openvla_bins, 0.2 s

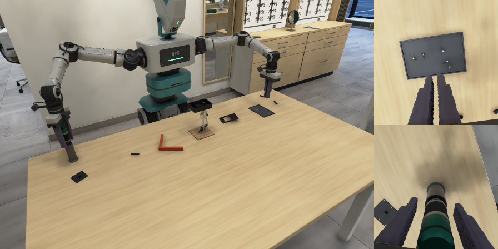R -585 82 1165, 3 85 52, 1 -52 85, 63. L 525 -188 1559, 4 85 53, -49 -45 75, 8. Base. Camera 784, -3 -85 -53

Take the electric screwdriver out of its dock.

128 128 128 128 128 128 45 128 128 128 128 128 128 18 128 128 128
